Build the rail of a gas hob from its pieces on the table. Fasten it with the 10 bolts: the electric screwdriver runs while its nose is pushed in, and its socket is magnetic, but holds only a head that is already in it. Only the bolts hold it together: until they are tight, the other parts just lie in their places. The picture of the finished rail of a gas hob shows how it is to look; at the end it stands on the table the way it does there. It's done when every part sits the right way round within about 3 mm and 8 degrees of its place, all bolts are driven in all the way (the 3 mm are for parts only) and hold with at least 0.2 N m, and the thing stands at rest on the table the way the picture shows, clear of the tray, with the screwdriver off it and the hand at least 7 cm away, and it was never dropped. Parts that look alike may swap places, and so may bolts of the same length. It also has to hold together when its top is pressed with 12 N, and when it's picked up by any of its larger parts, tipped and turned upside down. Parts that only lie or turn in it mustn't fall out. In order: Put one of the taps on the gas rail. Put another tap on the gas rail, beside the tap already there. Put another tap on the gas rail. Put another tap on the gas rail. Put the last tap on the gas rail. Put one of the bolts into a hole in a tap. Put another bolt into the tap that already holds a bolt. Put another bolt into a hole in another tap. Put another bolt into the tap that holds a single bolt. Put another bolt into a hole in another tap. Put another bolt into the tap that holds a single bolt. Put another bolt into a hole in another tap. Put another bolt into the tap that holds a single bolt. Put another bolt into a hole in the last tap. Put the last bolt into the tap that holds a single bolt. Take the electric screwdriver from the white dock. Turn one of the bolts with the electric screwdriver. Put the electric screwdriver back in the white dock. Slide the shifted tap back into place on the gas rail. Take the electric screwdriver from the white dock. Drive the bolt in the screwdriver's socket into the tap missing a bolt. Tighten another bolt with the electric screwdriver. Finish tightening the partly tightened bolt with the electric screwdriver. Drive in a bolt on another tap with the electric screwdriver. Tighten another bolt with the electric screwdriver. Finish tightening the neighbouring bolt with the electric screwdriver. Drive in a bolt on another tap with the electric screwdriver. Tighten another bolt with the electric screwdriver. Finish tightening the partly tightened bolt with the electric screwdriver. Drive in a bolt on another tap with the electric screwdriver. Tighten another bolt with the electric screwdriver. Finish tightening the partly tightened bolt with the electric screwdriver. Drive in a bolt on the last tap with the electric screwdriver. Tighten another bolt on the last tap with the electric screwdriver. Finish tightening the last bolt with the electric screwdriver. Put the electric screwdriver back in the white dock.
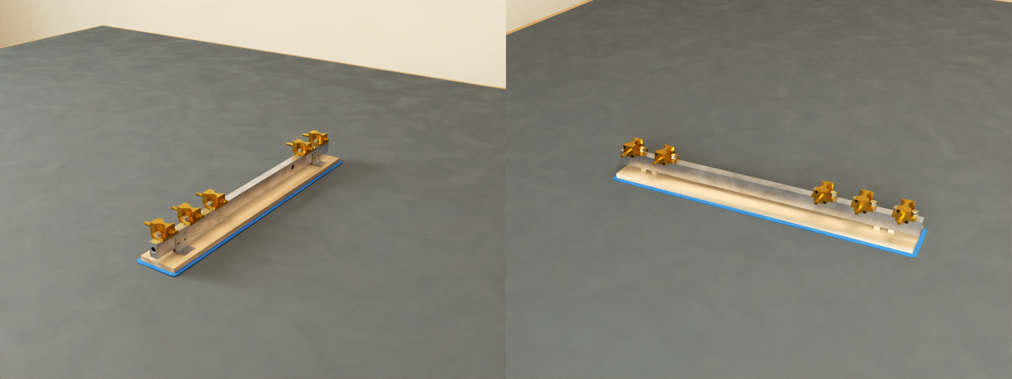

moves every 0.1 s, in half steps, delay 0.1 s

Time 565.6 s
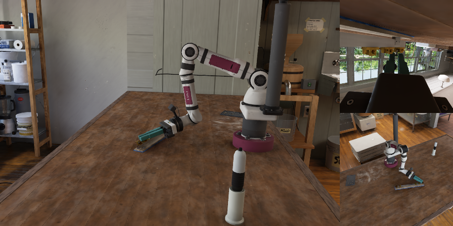C515 R475608550413525458544501410011

hold
hold
hold
hold
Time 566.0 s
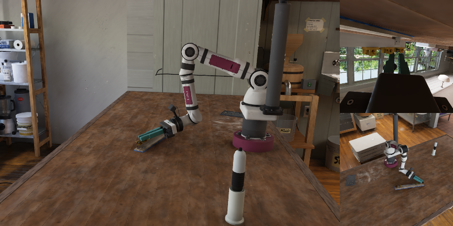C515 R475608550413525458544501410008

hold
hold
hold
hold
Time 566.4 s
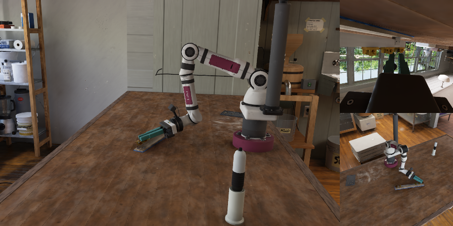C515 R475608550413525458544501410008

hold
hold
hold
hold
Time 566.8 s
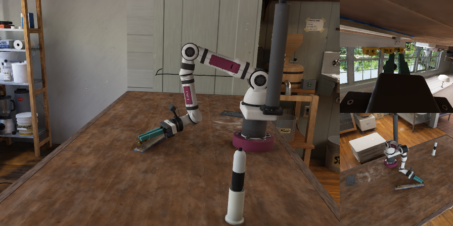C515 R475608550413525458544501410008

R500498500500500500540
R500494500
R500490500
R501490501
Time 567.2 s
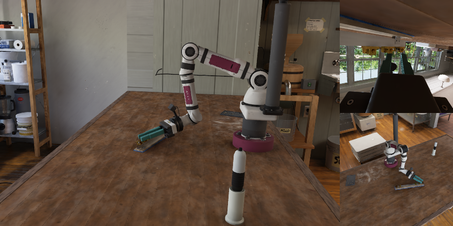C515 R475607550413525458544501410026

R501492501
hold
hold
hold
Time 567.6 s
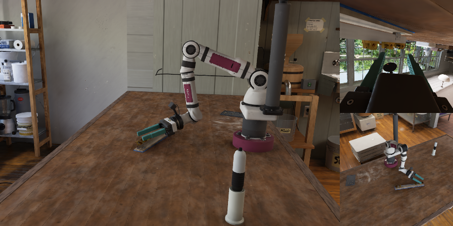C515 R475606550413525458544501410048

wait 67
R503496506500500500468
R512486517500498497500
R526480536501496496500
R545482560506490491500
R557486576508484486500
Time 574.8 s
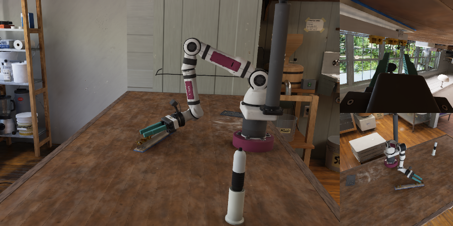C515 R478603554414527457545501411023

R562488583510482482500
R563494584511482480500
R565500586513480481500
R566504590515478481500
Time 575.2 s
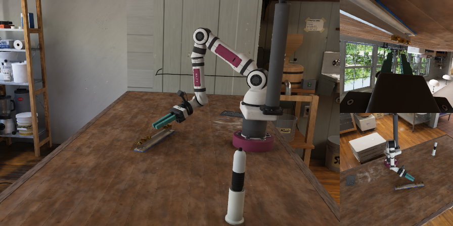C515 R491600570423539450555501416016

R568504591515478481500
R568504591517480480500
R566502590517480480500
R565504591518478481500
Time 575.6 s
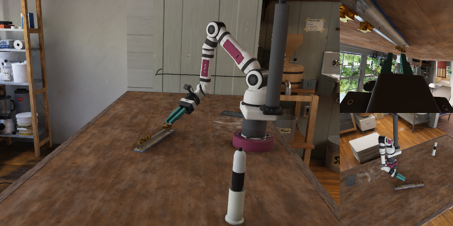C515 R505601588437553444567501426016

R563506595518478481500
R566510595521478481500
R570512594522478483500
R569512593521478484500
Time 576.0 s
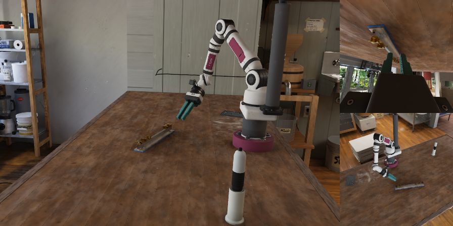C515 R519601608453567443578501437016

R565512594521478484500
R563510595522478486500
R566510595522480486500
R566510595522480486500
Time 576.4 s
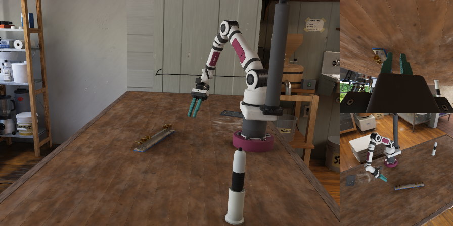C515 R533603627469579447586501450016

R568510597522478488500
R569508595524478490500
R569508595524478490500
R566508595524478490500
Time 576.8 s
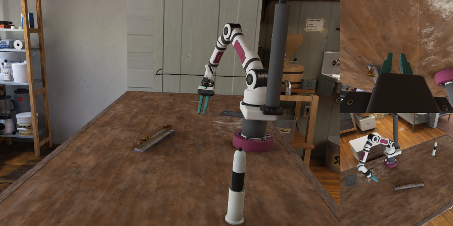C515 R547605647482588457593501463016

R566510595525478491500
R568510597525480491500
R566510595524480493500
R565512597524480495500
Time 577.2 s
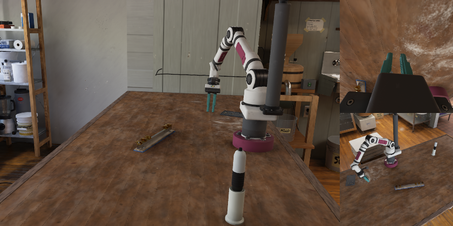C515 R561607666493595470597500477016

R563512598524480495500
R562510600524480495500
R562512600524480495500
R562514597523482497500
